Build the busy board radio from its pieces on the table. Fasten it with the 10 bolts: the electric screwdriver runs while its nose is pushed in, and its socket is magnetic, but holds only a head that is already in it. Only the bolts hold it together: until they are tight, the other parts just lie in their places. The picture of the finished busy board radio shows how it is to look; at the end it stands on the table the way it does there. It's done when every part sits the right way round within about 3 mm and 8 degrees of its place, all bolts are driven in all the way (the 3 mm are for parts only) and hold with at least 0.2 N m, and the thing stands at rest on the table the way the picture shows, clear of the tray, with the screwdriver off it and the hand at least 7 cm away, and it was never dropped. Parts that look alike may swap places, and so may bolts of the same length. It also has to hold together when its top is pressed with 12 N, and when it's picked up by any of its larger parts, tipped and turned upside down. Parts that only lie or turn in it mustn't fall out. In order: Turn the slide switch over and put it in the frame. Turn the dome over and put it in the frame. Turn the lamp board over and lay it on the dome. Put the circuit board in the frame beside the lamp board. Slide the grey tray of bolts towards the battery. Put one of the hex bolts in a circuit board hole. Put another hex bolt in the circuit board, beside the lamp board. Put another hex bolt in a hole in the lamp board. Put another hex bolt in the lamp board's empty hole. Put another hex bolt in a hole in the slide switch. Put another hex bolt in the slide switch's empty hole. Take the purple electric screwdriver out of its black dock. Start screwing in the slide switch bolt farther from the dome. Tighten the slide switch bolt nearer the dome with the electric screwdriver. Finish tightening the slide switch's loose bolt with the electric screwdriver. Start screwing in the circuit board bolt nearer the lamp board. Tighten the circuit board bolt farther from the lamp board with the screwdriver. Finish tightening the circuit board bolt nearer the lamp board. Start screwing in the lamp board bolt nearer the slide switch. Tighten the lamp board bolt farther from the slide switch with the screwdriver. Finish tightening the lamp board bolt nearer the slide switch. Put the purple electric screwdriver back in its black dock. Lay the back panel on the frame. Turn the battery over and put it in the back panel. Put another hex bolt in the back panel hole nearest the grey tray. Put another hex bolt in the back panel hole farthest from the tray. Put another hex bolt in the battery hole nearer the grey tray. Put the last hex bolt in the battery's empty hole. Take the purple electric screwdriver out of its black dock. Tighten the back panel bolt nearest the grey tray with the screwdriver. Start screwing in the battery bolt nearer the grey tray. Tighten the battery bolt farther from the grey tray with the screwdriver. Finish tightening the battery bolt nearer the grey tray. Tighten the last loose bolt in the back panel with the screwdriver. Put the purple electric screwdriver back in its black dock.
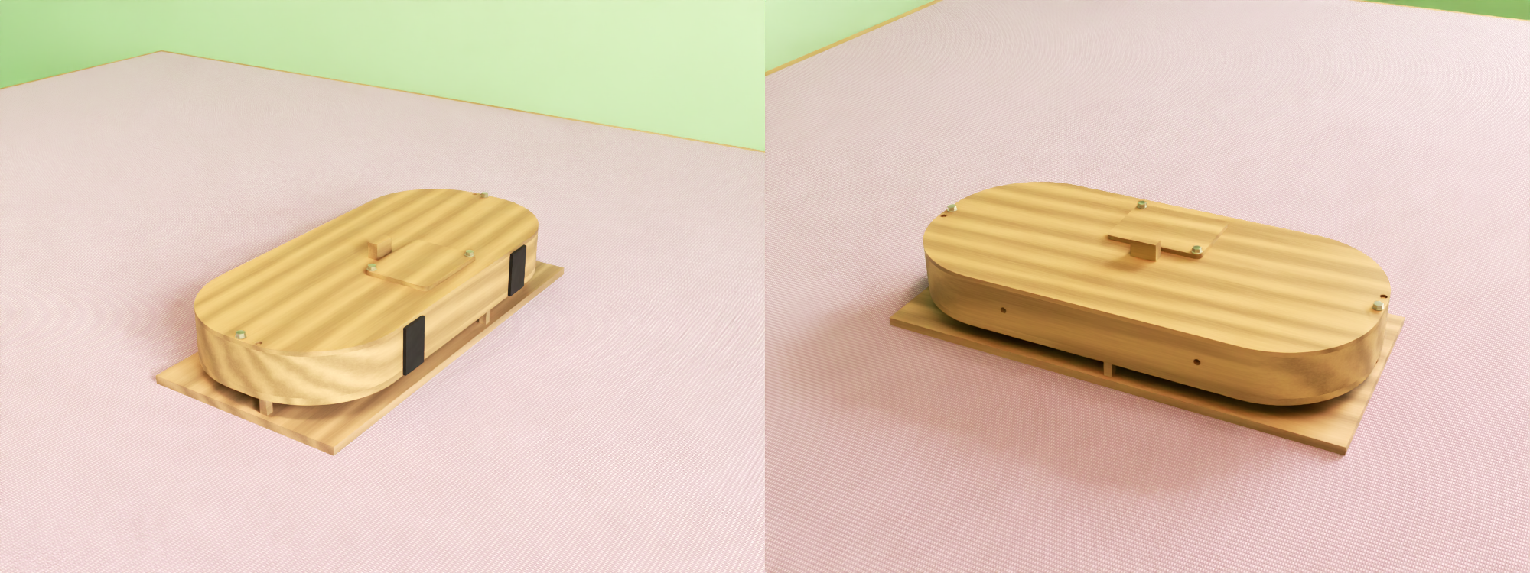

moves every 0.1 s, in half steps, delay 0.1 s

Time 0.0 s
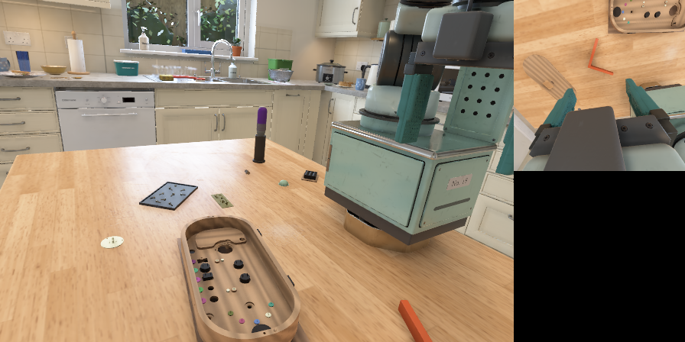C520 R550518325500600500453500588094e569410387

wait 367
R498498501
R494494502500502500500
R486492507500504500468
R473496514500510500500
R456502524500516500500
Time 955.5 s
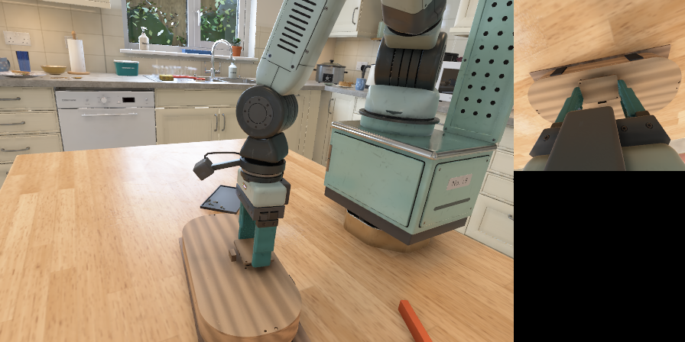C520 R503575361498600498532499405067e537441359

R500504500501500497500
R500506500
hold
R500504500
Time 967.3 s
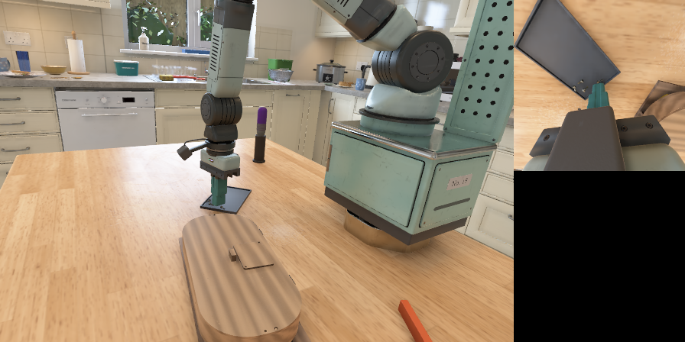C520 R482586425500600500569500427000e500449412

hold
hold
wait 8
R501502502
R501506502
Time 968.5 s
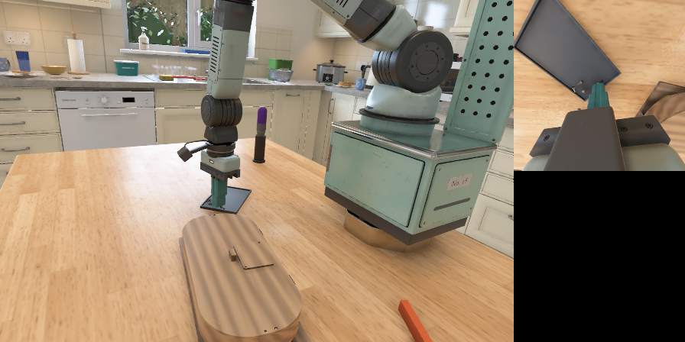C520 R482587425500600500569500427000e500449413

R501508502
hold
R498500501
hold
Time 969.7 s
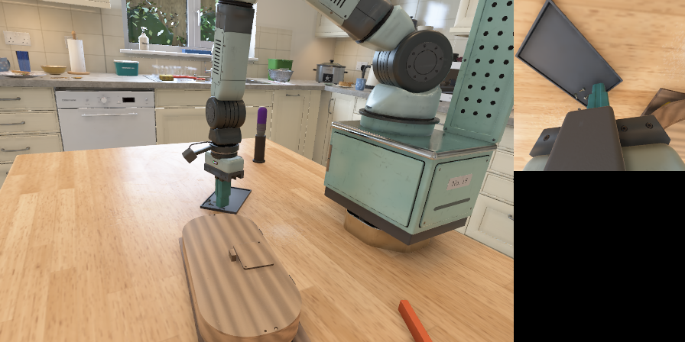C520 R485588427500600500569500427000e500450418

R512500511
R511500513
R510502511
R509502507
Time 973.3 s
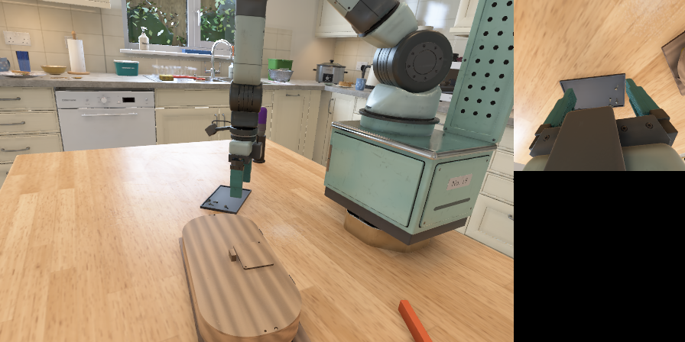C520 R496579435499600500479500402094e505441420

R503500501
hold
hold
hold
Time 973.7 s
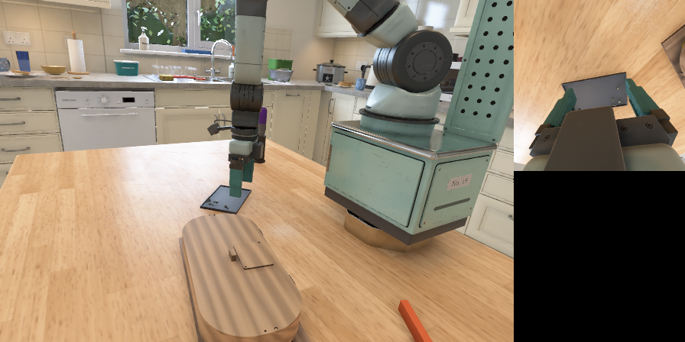C520 R496579435500600500475500403094e505441421

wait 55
R500496500500498500500
R499492498498496501460
R497490497494486500460
R496488495487476500460
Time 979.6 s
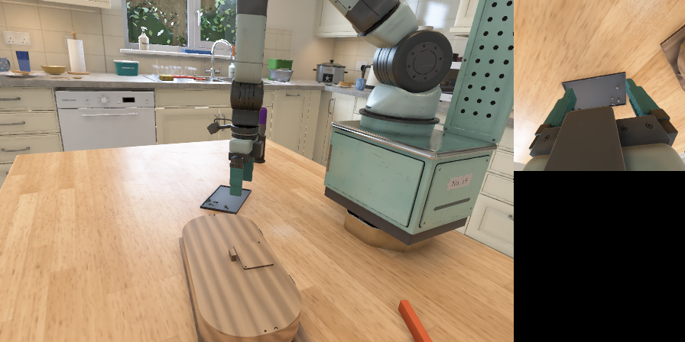C520 R496578435499600499477499403093e506440420

R493486492480462503460
R490488491474450505460
R490492489469438507471
R489498487466432506500
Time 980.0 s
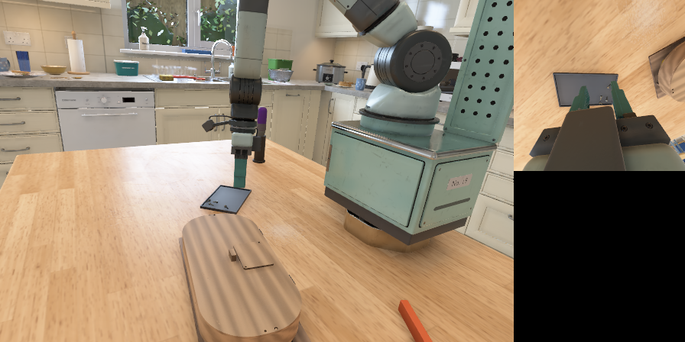C520 R494576434500599484508484402035e507439425

R490500489465434508500
R490498489463432509500
R492498488464434511500
R492498488462432513500
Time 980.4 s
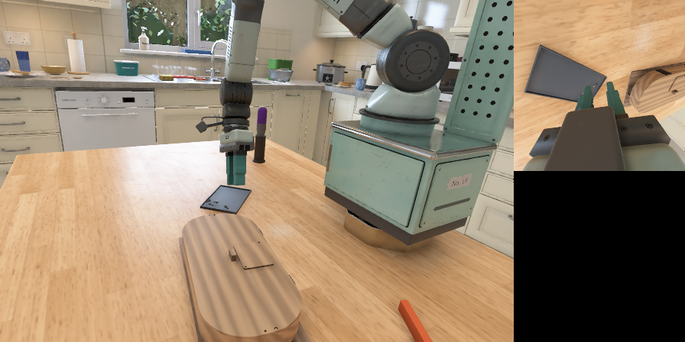C520 R492575431508592461553463424028e505443435

R492500490460434514500
R492500490460434514500
R492498490459436515500
R493496492457438517500
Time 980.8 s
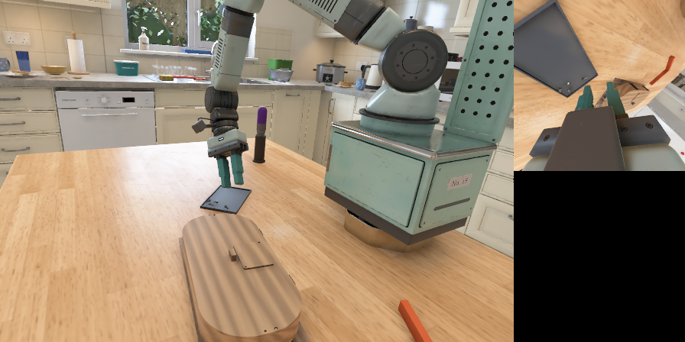C520 R490575429522580444584455469028e502451444

R493496492455438518500
R493496492455440518500
R492496494453440517500
R492496494451442517500
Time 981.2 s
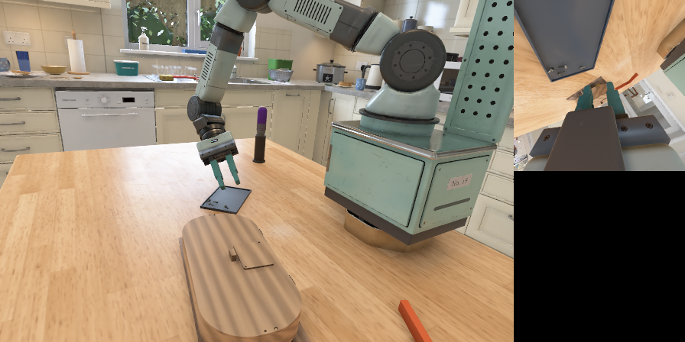C520 R489574427540564435591466523028e499462451

R492500496453448517500
R492506496455452516500
R494516500464460513500
R496526499471470508500
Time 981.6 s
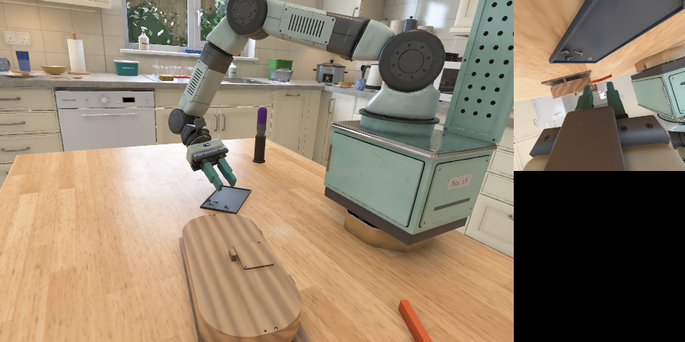C520 R487575427558548434578490562028e497476455

R497532499480482505500
R499532498491492503500
R497526499
R499520498
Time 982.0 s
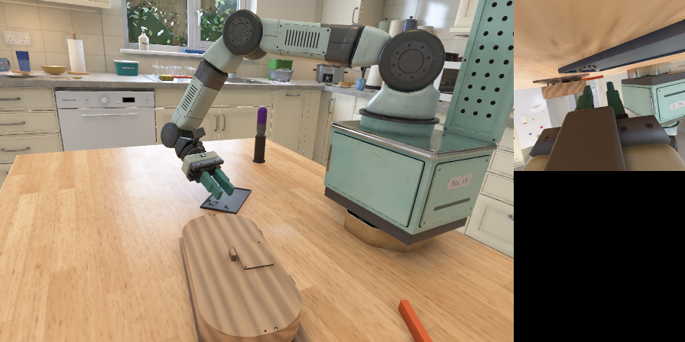C520 R487581427564543436570501571028e495487455

R499512498
hold
hold
hold
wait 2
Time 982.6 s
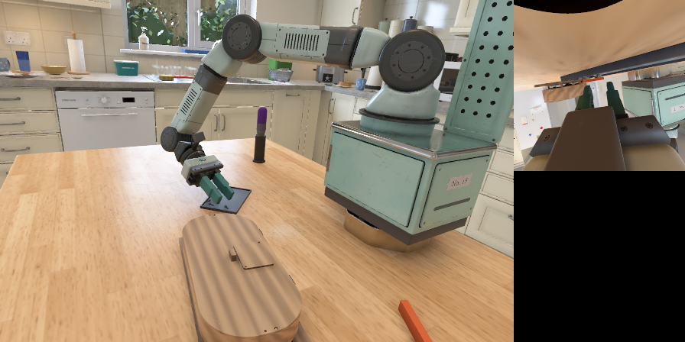C520 R487583426564543436570500571028e494490455

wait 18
R501502502500500500486
R501506504
R501510504
R503514503
R503514503
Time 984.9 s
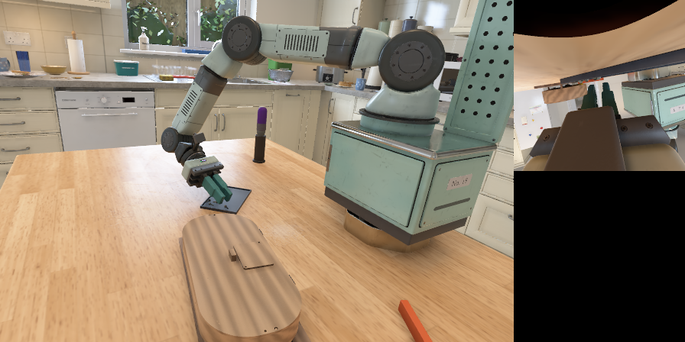C520 R487584427564543436570500571014e494491455

R503510501
R500506500
hold
hold
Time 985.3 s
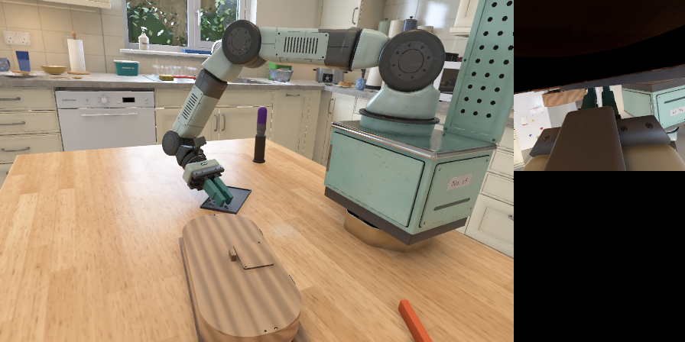C520 R487586427564543436571500571014e494493455

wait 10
R500502500
hold
R500502500
R501502502
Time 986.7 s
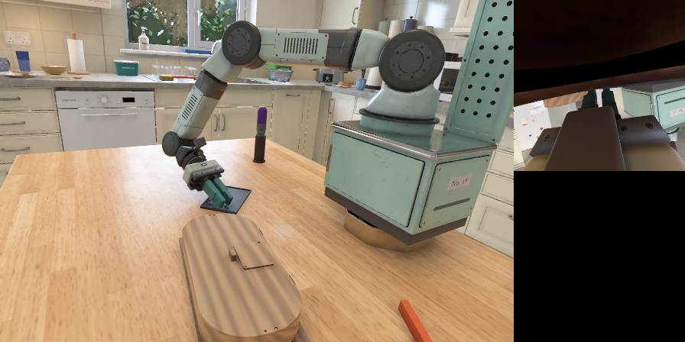C520 R487586427564543436570500571014e494493455

hold
R501504502
R500504500
R500500500
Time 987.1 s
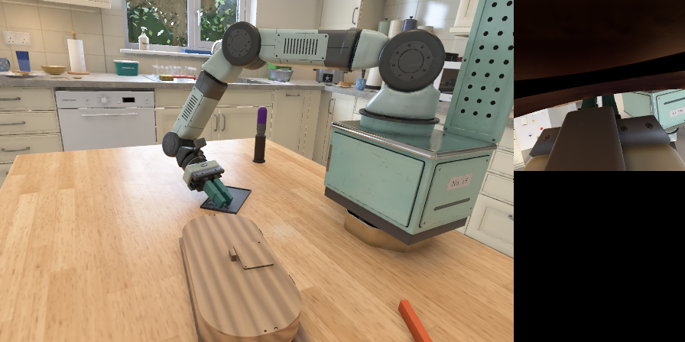C520 R487587427564543436570500571014e494494455

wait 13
R501500497
hold
R499500498
hold
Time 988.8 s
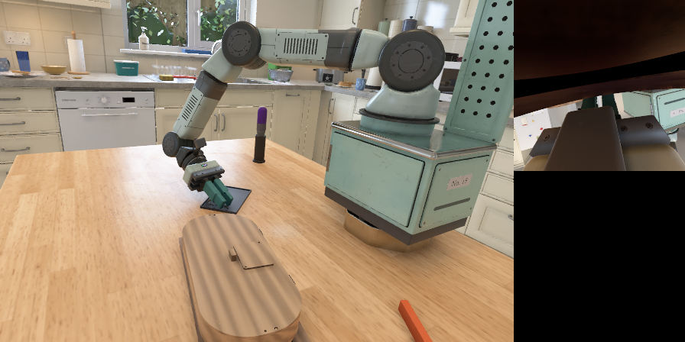C520 R487587427564543436570500571014e494493455

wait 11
R500500500500500500496
hold
hold
R500500500500500500497
hold
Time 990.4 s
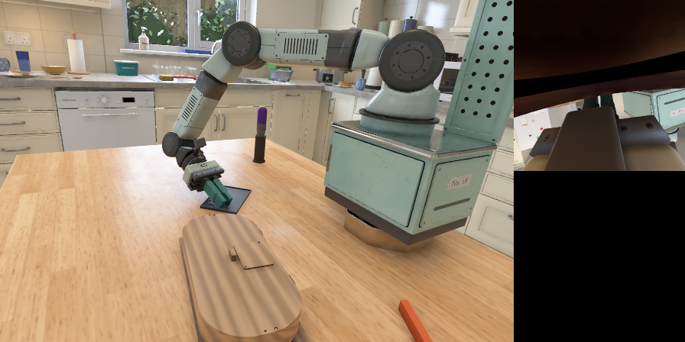C520 R487587427564543436570500571005e494493455

R500500500500500500497
hold
hold
R500500500500500500505
hold
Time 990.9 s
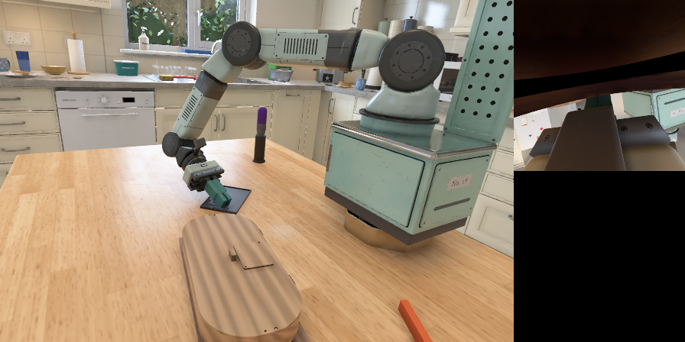C520 R487587427564543436570500571005e494493455

hold
hold
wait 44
R500496500
R500488500
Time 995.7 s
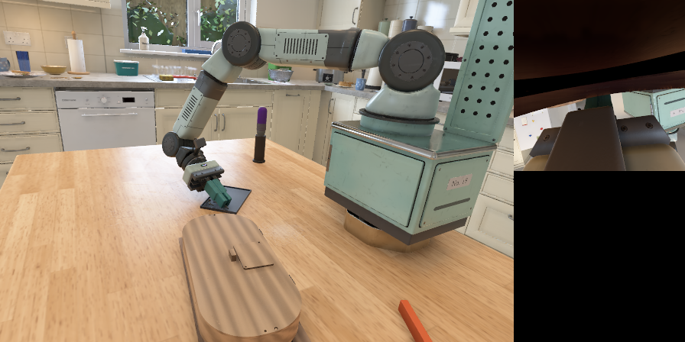C520 R487587427564543436570500571005e494494455

R499478498
R498468494504498501500
R499458490513496502500
R498452484525496506500
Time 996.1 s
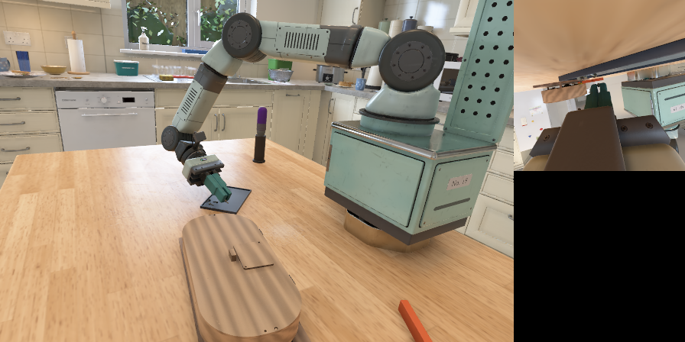C520 R487580426564546439570498572005e494486453

R498452475538494510500
R495462463551492518500
R494470453560492525500
R488472449561496535500
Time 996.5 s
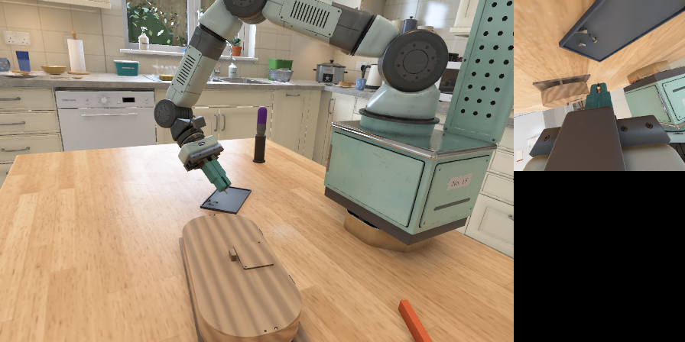C520 R487573420561567458568484572005e494468442

R483472447558498545500
R478468438551500554500
R478470433540500560500
R482476436529500558500
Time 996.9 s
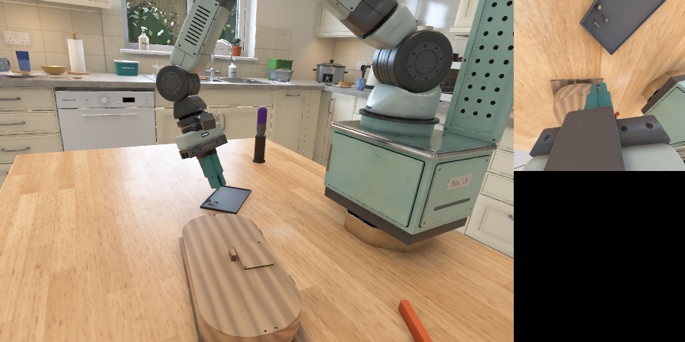C520 R483567408534593490574480564005e503444416

R486486443518500551500
R492498458509502537500
R496506470502502525500
R498510484500500513500
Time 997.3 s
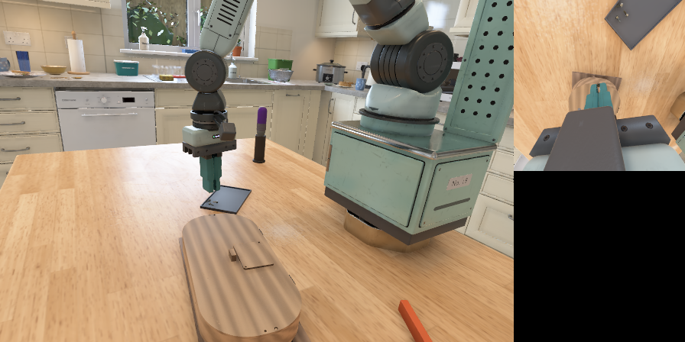C520 R481565398503600502578497562005e515433399

R501510491
hold
hold
hold
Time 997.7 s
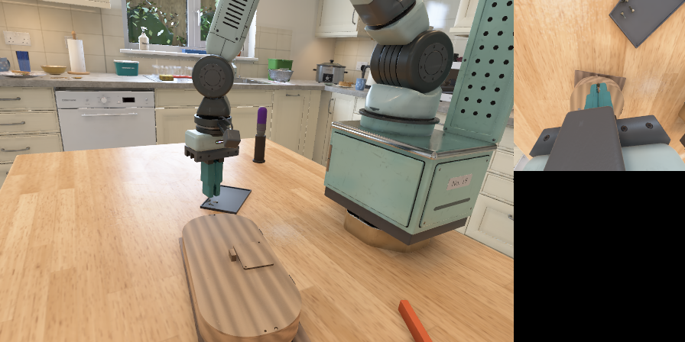C520 R481567396499600502578500562005e515433397

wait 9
R503504497
R507508491
R514514485
R517520483
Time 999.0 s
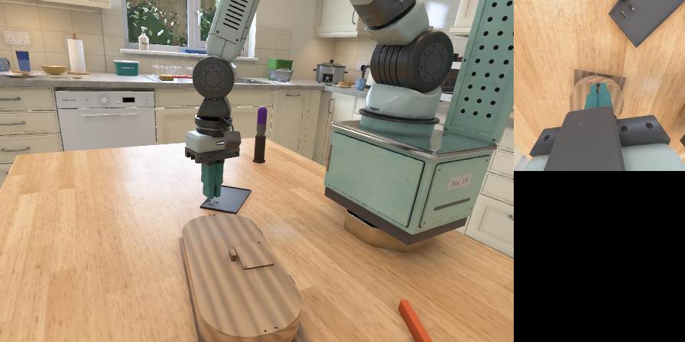C520 R482567396499600502578500562005e515434397

R514524486
R509524490
R504518494
R501512497
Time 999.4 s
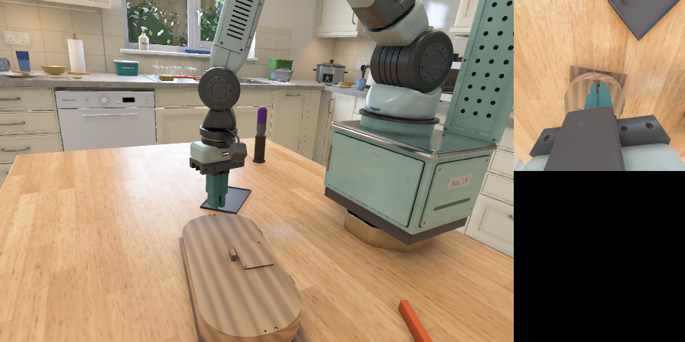C520 R484572393499600502578500562005e514437394

R498506501
hold
hold
hold
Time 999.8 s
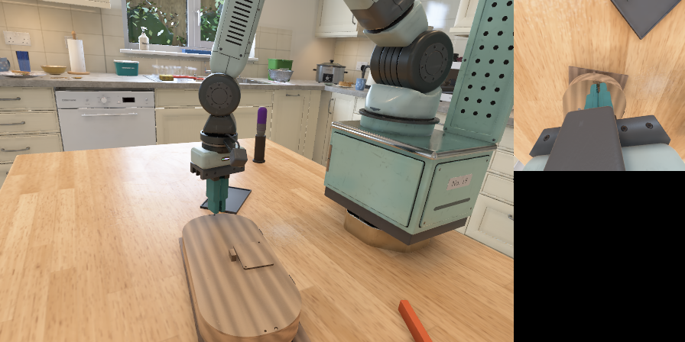C520 R484573393499600502578500562005e512438394

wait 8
R502502499
R501506497
R501510497
R502508499
R502506499
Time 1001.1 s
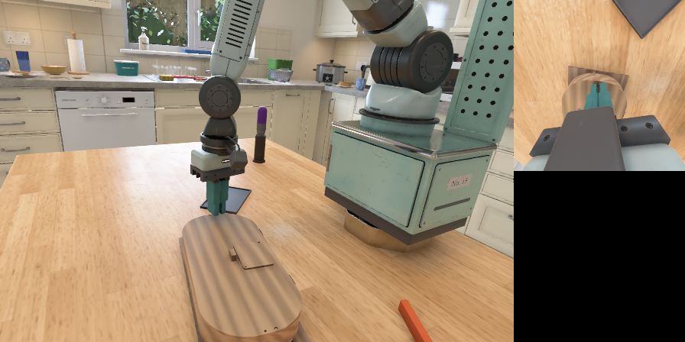C520 R485574392499600502578500562005e512439394

hold
R500504500
hold
R501502502
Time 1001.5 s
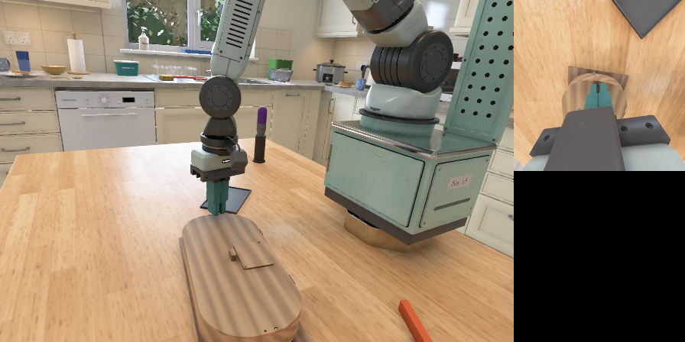C520 R485574392499600502578500562005e512439394

hold
R499504503503500501500
R500504500508500506500
R499502498512500511500
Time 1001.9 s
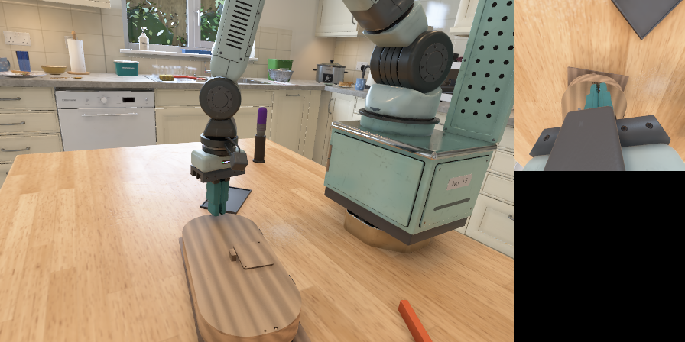C520 R485575393498600503578500562005e512439393

R501502497513500512500
R502504499512500511500
hold
R500504500
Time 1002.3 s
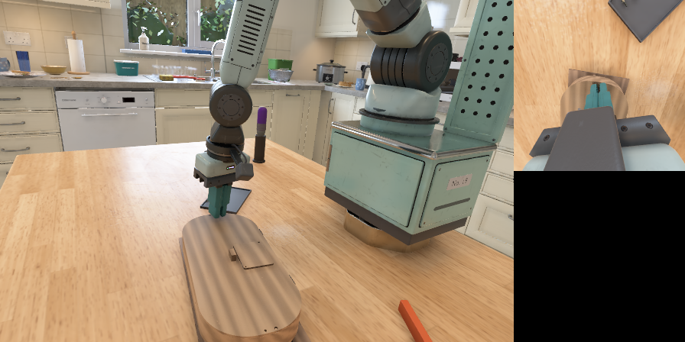C520 R485576392491599511578500562005e516440383

hold
R500504500
hold
R500504500
hold
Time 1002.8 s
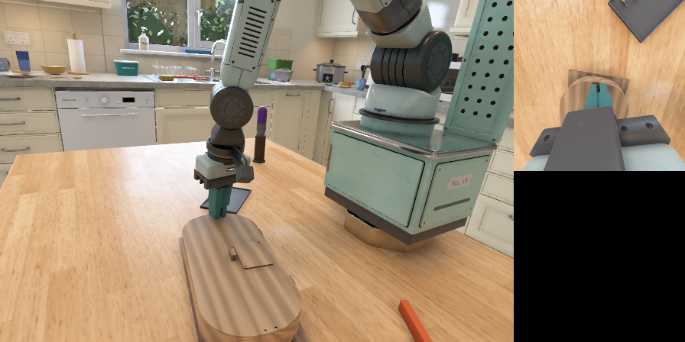C520 R485576392491599512578500562005e516441381

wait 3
R500502500
hold
R498504501
R497504499
R499504498
R499502498
R501502497
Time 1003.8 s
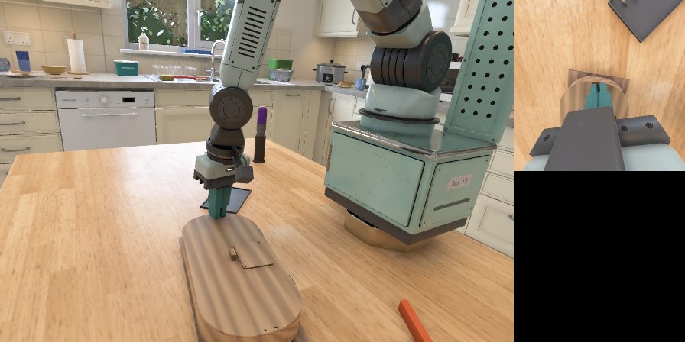C520 R485576392491599512578500562005e516441381

hold
R502504499
hold
R501502502
hold
R500502500500500500500
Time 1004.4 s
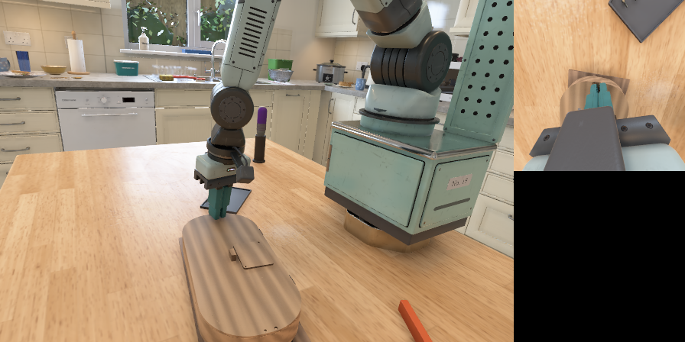C520 R485576392490599512578500563005e516441381

R500504500
hold
hold
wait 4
Re502504489
